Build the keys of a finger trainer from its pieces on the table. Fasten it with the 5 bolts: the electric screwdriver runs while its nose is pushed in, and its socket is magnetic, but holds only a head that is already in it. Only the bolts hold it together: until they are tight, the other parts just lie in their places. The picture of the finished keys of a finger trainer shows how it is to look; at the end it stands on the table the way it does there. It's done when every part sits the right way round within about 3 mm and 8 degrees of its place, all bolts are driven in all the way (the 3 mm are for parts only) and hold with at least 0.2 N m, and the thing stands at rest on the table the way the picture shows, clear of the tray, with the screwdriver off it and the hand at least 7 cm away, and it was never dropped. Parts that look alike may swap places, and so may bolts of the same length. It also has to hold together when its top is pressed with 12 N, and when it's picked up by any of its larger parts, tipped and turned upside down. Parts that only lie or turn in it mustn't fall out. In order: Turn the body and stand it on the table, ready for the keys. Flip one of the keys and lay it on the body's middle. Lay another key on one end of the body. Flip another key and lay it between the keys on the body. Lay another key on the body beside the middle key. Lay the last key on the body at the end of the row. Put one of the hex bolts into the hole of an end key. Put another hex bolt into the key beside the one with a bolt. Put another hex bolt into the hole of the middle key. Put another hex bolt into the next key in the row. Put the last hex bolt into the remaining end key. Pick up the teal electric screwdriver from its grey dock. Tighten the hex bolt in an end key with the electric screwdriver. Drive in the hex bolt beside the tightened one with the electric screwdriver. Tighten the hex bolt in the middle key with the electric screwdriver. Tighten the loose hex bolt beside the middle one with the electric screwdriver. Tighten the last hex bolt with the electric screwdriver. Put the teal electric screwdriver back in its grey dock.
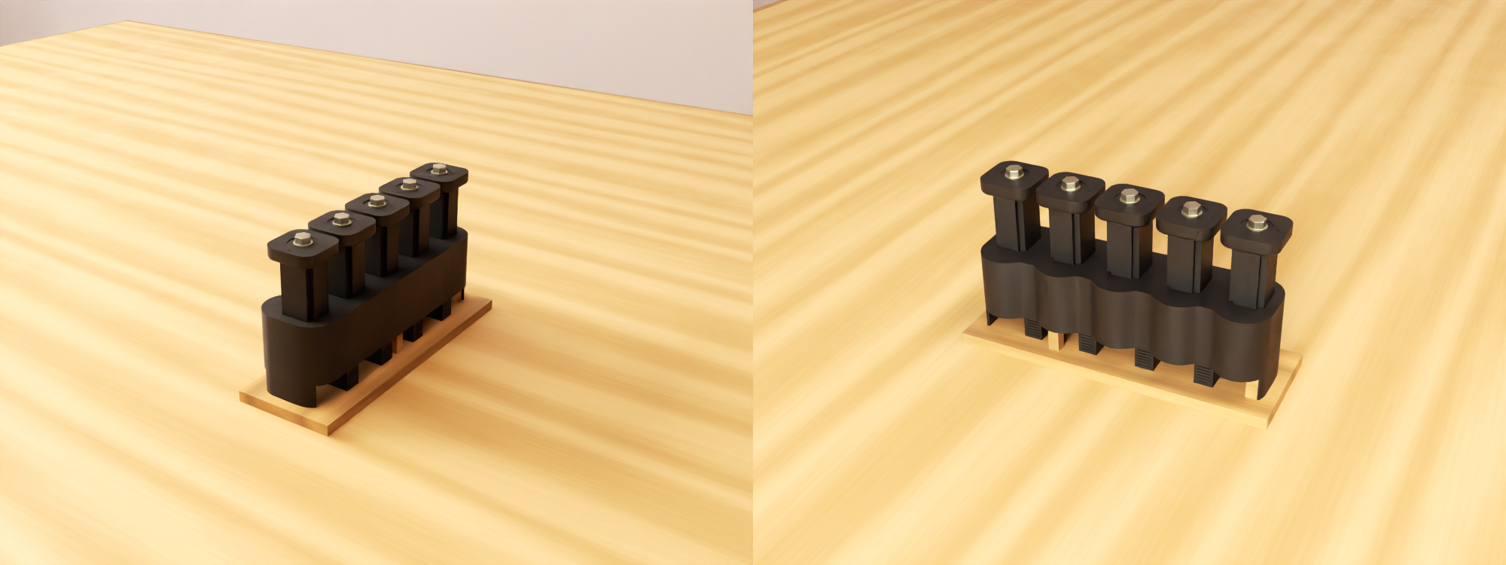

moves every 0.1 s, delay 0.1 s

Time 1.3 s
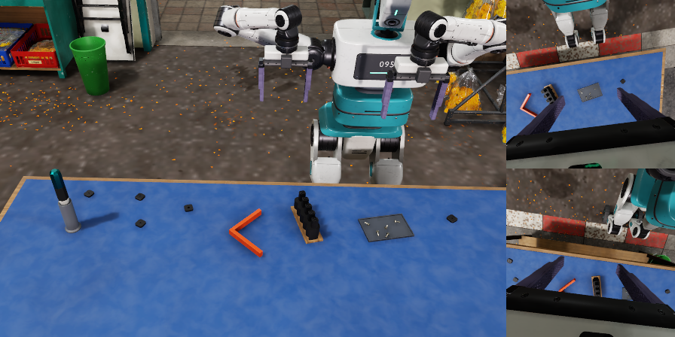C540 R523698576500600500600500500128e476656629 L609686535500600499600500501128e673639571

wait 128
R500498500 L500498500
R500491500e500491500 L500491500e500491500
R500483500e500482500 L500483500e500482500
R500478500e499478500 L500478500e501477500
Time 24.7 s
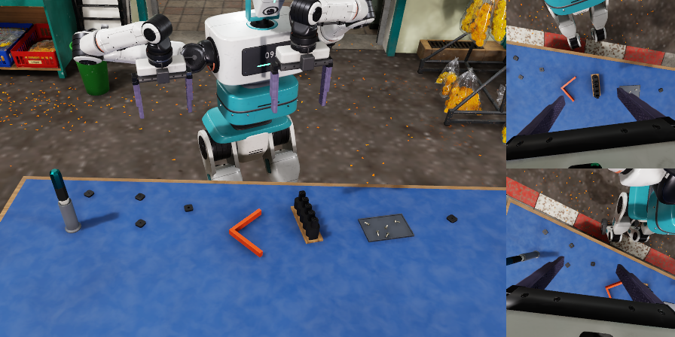C540 R433690543497600508596501527128e377653569 L527674526500600500596500527128e573628585

R505487493492499497500e500503498 L505500501 B500500434
R505493494496498499500e501501495 L505500501500498500500 B500500438
R505499495e502499492 L506500501 B500500443
R505501495500498500500e502499491 L508500501500498500500 B500500448
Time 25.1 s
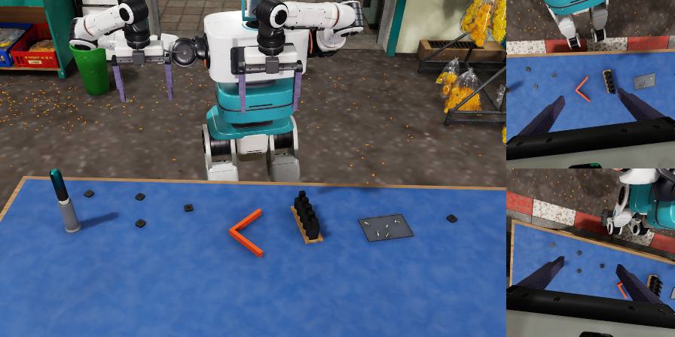C540 R418686555500600500600500509128e367654594 L508674522501600500600499510128e564628570

R505500494500498500500e501499491 L509499501500498500500 B500500453
R506500494500498500500e502497491 L508500500500498501500 B500500458
R506500493500498500500 L509501500500498501500 B500500464
R506500493500497500500e502492495 L510500500500497500500 B500500469
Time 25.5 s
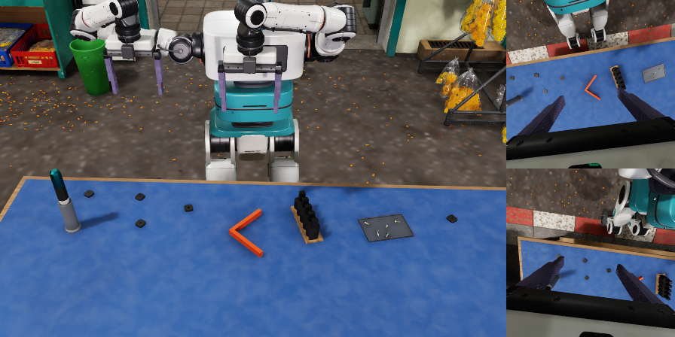C540 R410686564500600500600500498128e363653610 L496674522500600500600500499128e558628561

R506500493500497500500 L510499500500497500500 B500500475
R505500492500498500500e503492494 L509500499500497500500 B500500481
R506500491500498500500 L510501499500498500500 B500500488
R507500491500497500500 L511500499500498500500 B500500494
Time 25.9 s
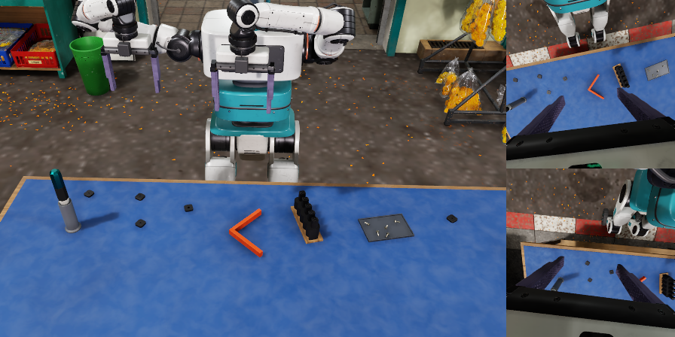C540 R408686567500600500600500495128e363649619 L492674522500600499600500496128e556628556

R507499492500497500500 L511499500500497500500
R505500493500498500500 L509500500
R503500495 L506500500500499500500
R501500497499499500500e500501497 L503500500500499500500
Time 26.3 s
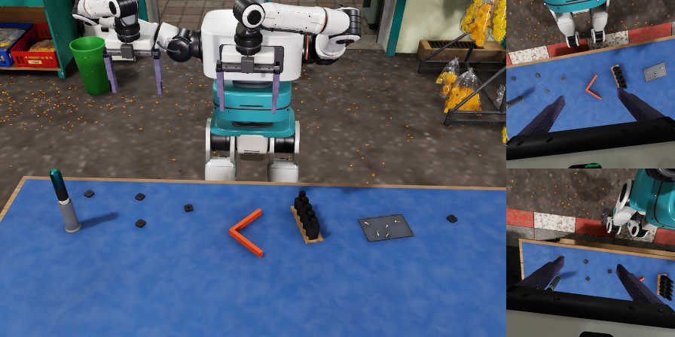C540 R410686564500600500600500498128e365644618 L496674522500600499600500498128e560627556

R501500499
hold
hold
hold
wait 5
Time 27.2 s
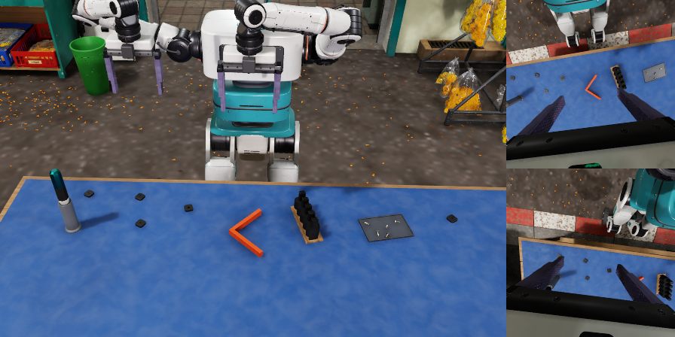C540 R411686563500600499600500499128e365644618 L497674522500600499600500499128e561628556

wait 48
R501499500500502499460 L501501500500500500460
R505495498500508497460 L505507499500499500460
R512490495501516495460 L510516497500498500460
R523486492502528491500 L517526496500497500460
R532487490504538487460 L523534494500496500470
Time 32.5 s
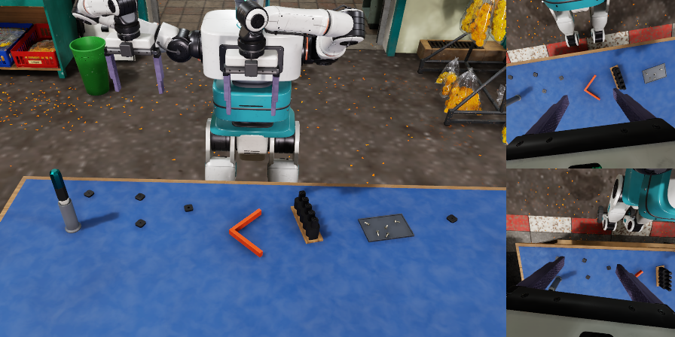C540 R413684562504600500599496486115e366641618 L499677521500600499600500501098e564629555

R534495489506542485460 L526540493500495500500
R531507489508543485465 L527543492500495500500
R522521492510541485500 L526541493501496500500e526516498
R513532495512540485500 L525539493501496500500
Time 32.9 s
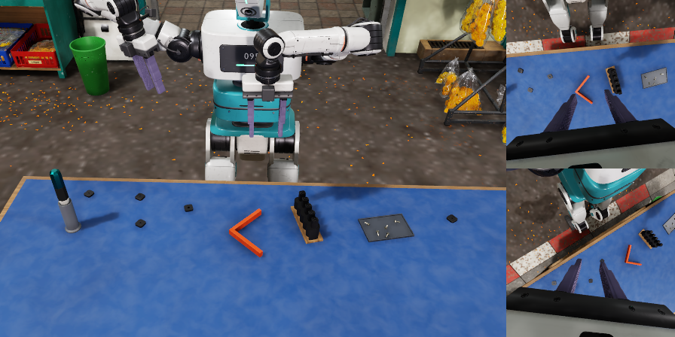C540 R427682558525597500569483430040e369636618 L510695518500600499600500507068e576636553

R507539497515540485500 L525540493500495500500
R505539499516538486500 L524540494500495500500
R504530500513527489500 L518529496500497500500
R502519500509517493500 L511517497500498499500
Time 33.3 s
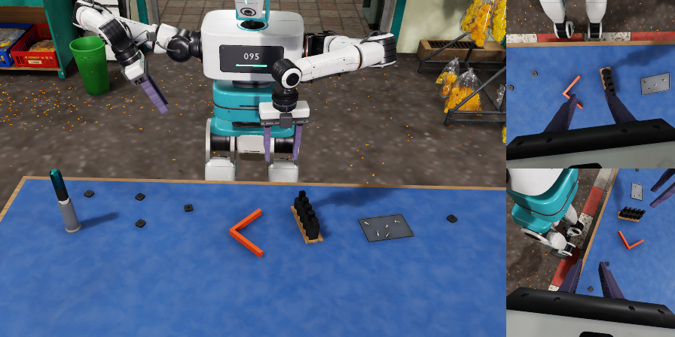C540 R431698557545589500513493401040e362652620 L521713516499600500599501514068e587644553

R501515500508513495500e495528499 L508512497500498499500
R502515500508512496500 L508513498
R502515500508512496500e504480514 L508513498500499500500
R501518500509515494500e506472517 L509516497500498500500e506506502
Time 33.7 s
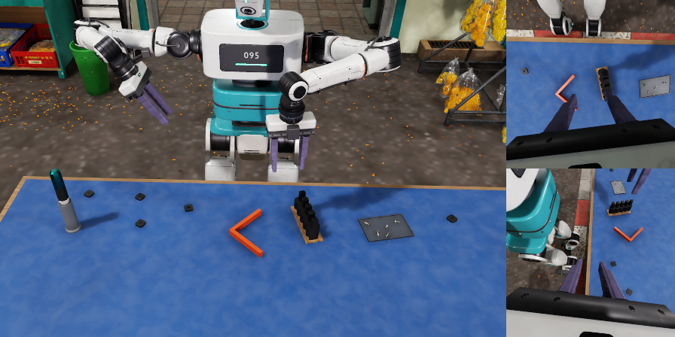C540 R432706557554584501490507401040e359664620 L525720515500600500599500517068e590647553

R502528499517524490500 L516526495500496500500
R502539498524531486500 L522537493500496500500
R502546498529533485500 L524541494500496500500
R503545499530532485500 L522535495500496500500
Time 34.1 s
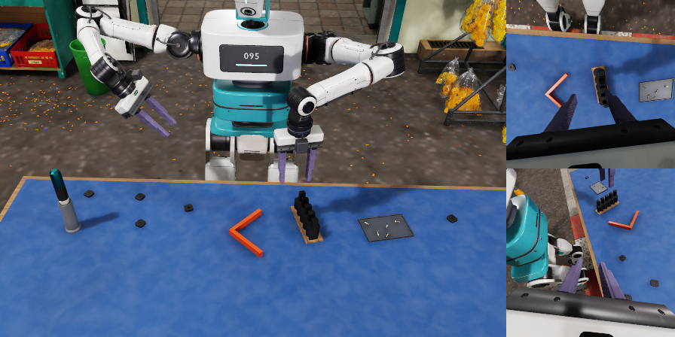C540 R433718557566575501461535415040e361656625 L532731513500600500598500522068e594653554

R503543499531529486500 L517526496500497500500
R502541498532526486500 L511517497499498500500
R503543498534525486500 L506509498
R503544498536524486500 L502503500500499500500
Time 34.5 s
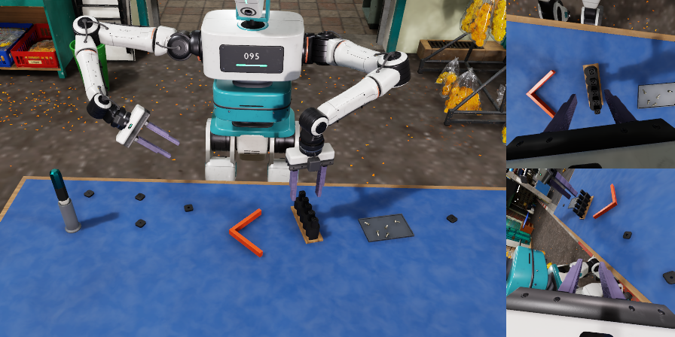C540 R435738556581558501445577467040e359666620 L540743511500600500597500526068e599659555

R503543499537521485500 L500500500
R503540501535518486500
R502529501526512490500
R501518500516507495500
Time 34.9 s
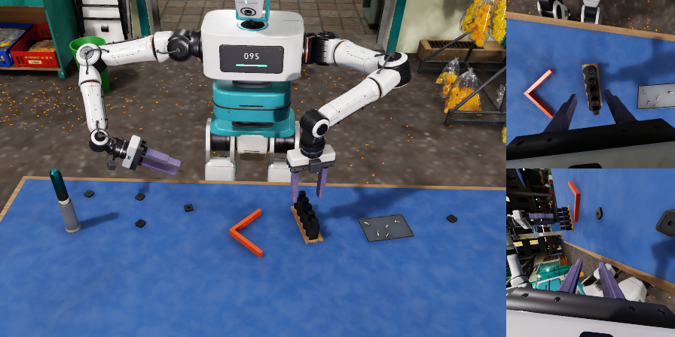C540 R436757556592539500463588531040e360688616 L540744511500600500596500527068e599659555

R501508500508503498500
hold
hold
hold
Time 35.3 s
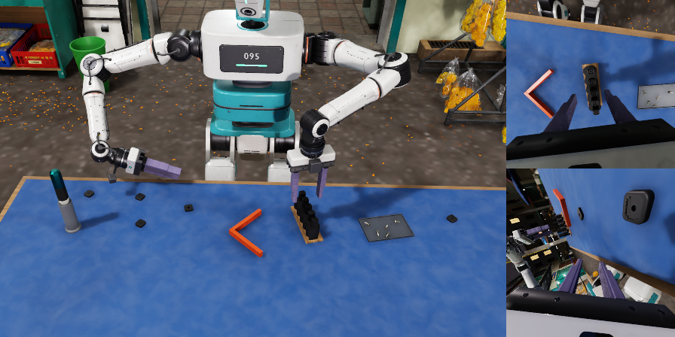C540 R436762556594534500470583547040e362694615 L540744511500600500596500527068e599659555

hold
hold
hold
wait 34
L501502500
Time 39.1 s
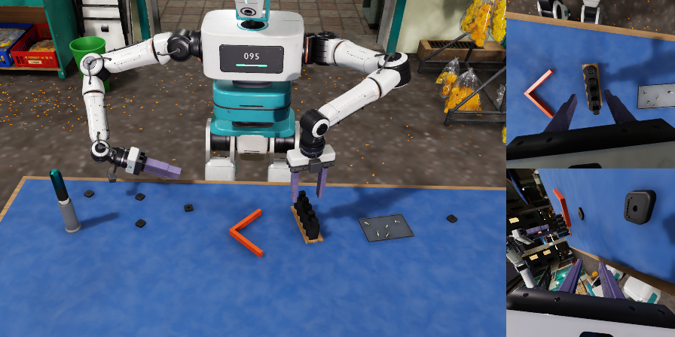C540 R436761556594534500470583547040e362694615 L540744511500600500596500527068e599659555

L502507499500501500500
L502515498500501500490
L502525497e497508496
L501532498500501500500
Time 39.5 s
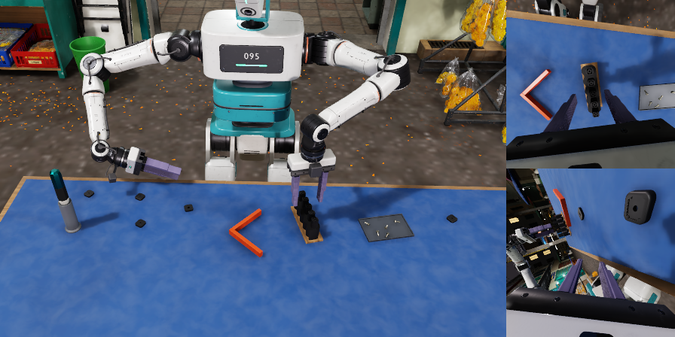C540 R436761556594534500470583547040e362694615 L541749510500600500597500526068e599661554

L502534499
L502531500
L501523500
L500514500
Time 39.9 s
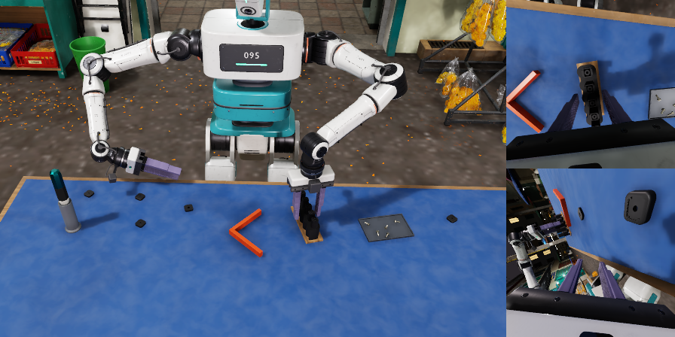C540 R436761556594534500470583547040e362694615 L542763510500600500597500525058e597667552

L500506499
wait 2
L500499500500500500460
L500499500500500500460
L500500500500500500460
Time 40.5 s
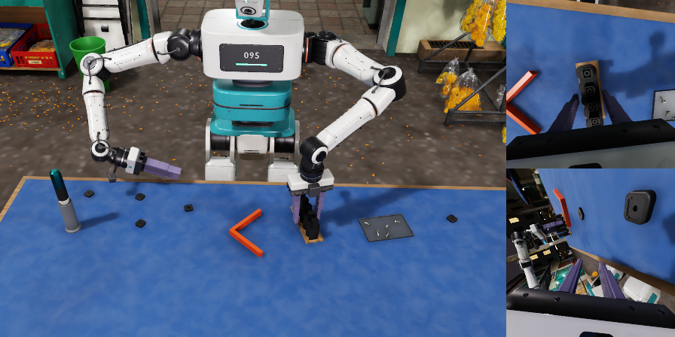C540 R436761556594534500470583547040e362694615 L542766510500600500597500525058e597669552

hold
L500500500500500500460
L499500500500500500490
L500500500500500500490
L500500500500500500490
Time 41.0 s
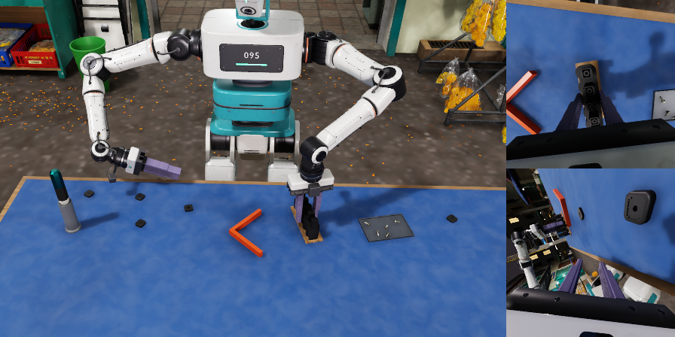C540 R436761556594534500470583547040e362694615 L542765510501600500597500525041e597669552

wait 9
L500498500
L500496500
L500492500
L499487501
L497485502500497500500
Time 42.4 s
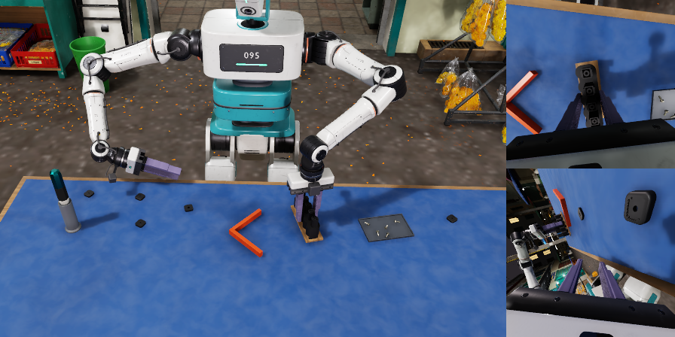C540 R436761556594534500470583547040e362694615 L542764510501600500597499525041e597668552

L495487504500494500500
L490491510500487500500
L483495517500479500500e494492498
L478497521500475500500
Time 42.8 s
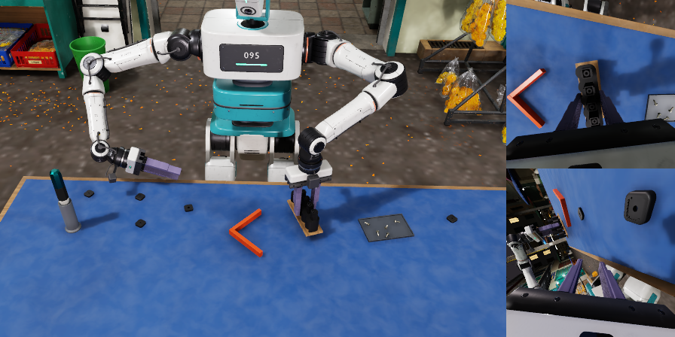C540 R436761556594534500470583547040e362694615 L539759512500600500593500536041e597665553

L477499522500473500500
L477499522500472501500
L477500523501473501500
L476500522501473500500
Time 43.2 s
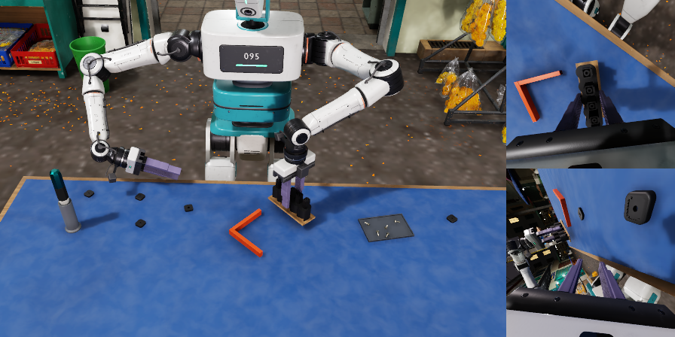C540 R436761556594534500470583547040e362694615 L529758521500600499571501570041e593663551

L476500521500472500500
L477499520500472500500e483495494
L478499520500473500500
L479500520500475500500
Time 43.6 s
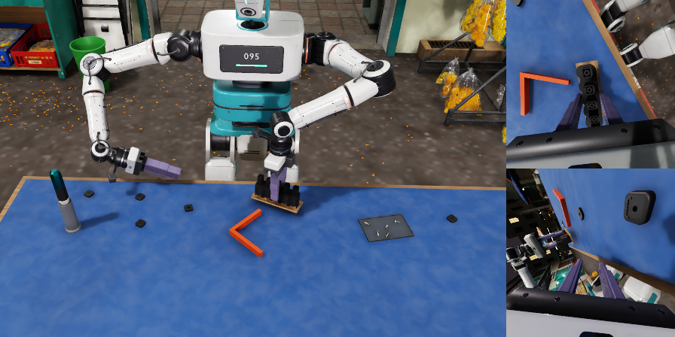C540 R436761556594534500470583547040e362694615 L518758530500600499536501593041e586662547

L480501518500477501500
L485505514501483501500
L492509507501491501500
L497511502500496500500
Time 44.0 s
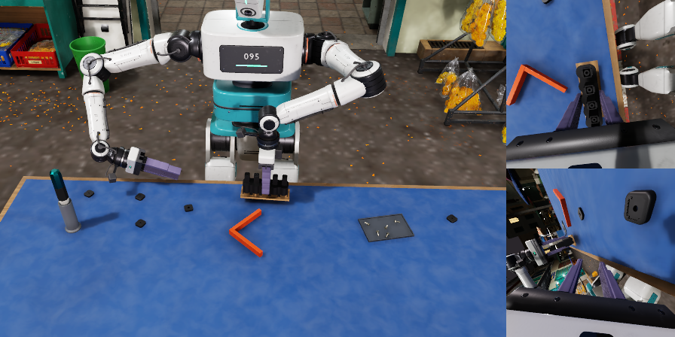C540 R436761556594534500470583547040e362694615 L510759538500600500504500600041e579662545

L499511500
L499509500
L500507500
L501504500
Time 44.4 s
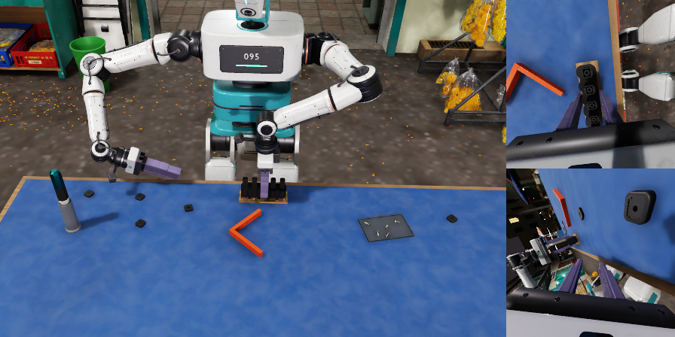C540 R436761556594534500470583547040e362694615 L509764538500600500500500600041e577665544

L501505500
hold
hold
hold
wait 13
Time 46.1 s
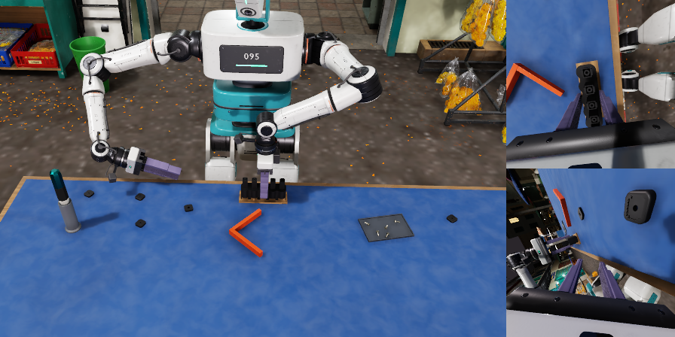C540 R436761556594534500470583547040e362694615 L509764538499600500500500600041e577665544

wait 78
L501505500499500500527
L501506500
hold
hold
hold
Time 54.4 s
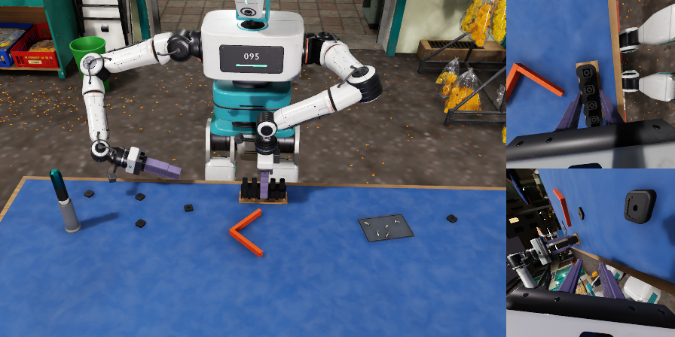C540 R436761556594534500470583547040e362694615 L509765538499600500500500600051e577665544

hold
R500500500500501500504
R497498498500501503500 L500496500
R493495495500500509500 L500489500e500490501
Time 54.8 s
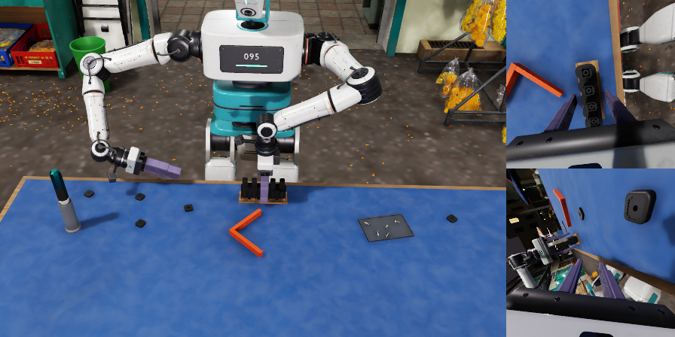C540 R436761556594534499470583547040e361694615 L509766538499600499500501600068e577666544

R485491490500500517500 L500478500
R477487486501500525500 L499468501500500500472
R470488483501499531500 L504465500501498499500
R466494481501499533500 L514467501502496497500
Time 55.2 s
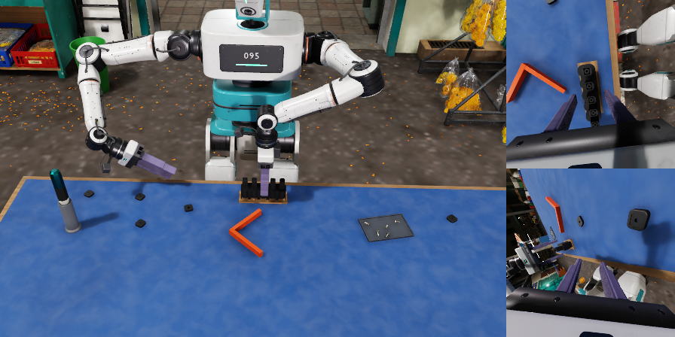C540 R430757551583556499451573547044e360683616 L509756538499600499500501600068e578660545

R465503479501500534500 L527475502504492495500
R465510479501500536500 L540485503505488493500
R467518480501500536500 L550490503505485491500
R473526483501500534500 L555490504506483490500e528491516
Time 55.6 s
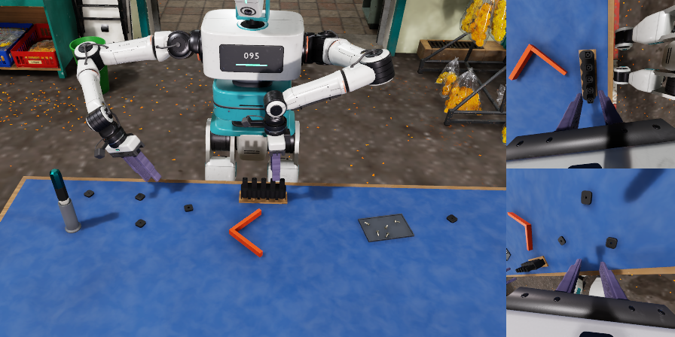C540 R415757542543590500420539546044e360684612 L520745539506600504488496599040e587654549

R481525488501500527500 L556491504506483489500
R487519493500500519500 L555494504505484489500
R493512497500500511500 L554495503504484488500
L553496502503484487500
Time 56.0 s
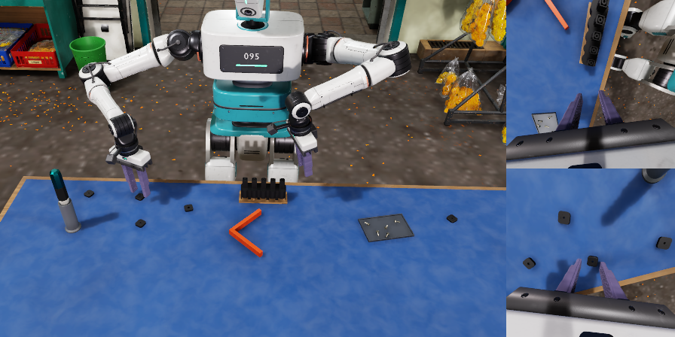C540 R406767536504600500411504546044e365697601 L545741542517597515462492592040e599651557

R500501500500500501500 L552497501502485487500e515497513
L552499503502486487500
L553500503502486487500
L554501503501485487500
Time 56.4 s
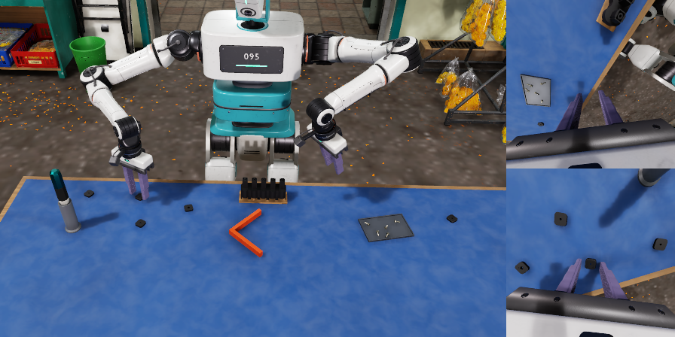C540 R406768536500600500411500546044e366698600 L568740544530592525441497580040e607651564

L554501503501486486500e512501511
L553500503500487485500
L553499502499487485500e512508510
L554499502499487485500
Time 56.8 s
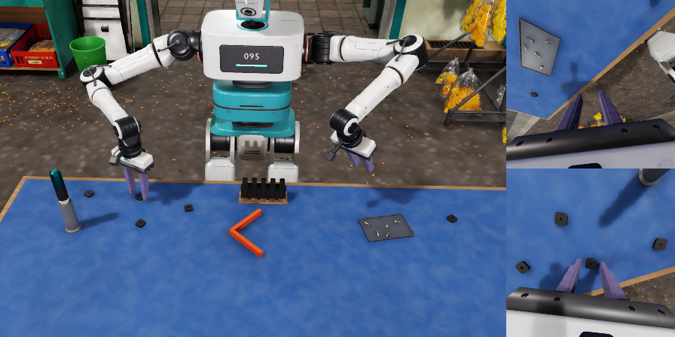C540 R406768536500600500411500546044e366698600 L592740546541584535425509565040e613652569

L554499502499488485500
L553499502499488484500
L552500502498489483500
L552501502498490483500e507513505
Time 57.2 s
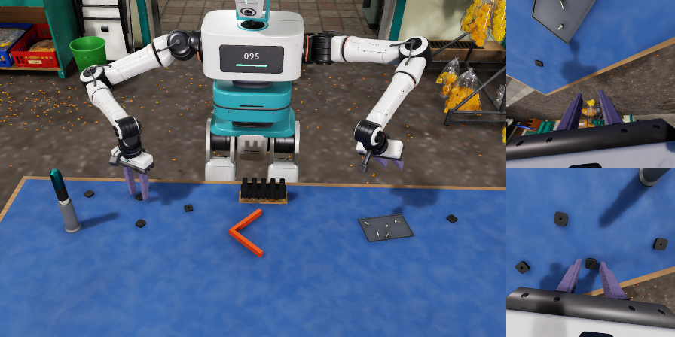C540 R406768536500600500411500546044e366698600 L616740548551574544417527549040e618656574

L552506502497490483500
R500500500 L553513503497490482500e505521501
L552518502496490482500e503526498
L549522501496491482500e500527495
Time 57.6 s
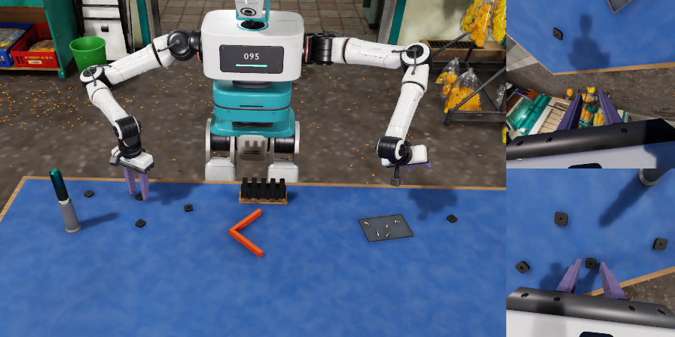C540 R406768536500600500411500546044e366698600 L639742550560561552420550534040e621663575

Re500500499 L547524501496493482500
L547527501495494482500
L546525500495494483500
L544522500495495483500e487534489
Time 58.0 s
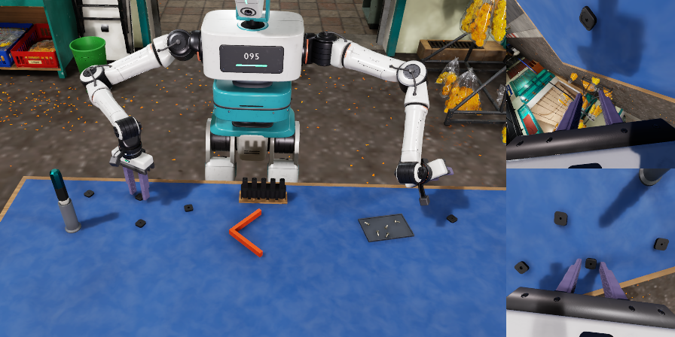C540 R406768536500600500411500546044e365698600 L660753552567547558433571521040e619676572

L536520500496497486500
L525516500497498490500
L514509498497500494500
L505504498
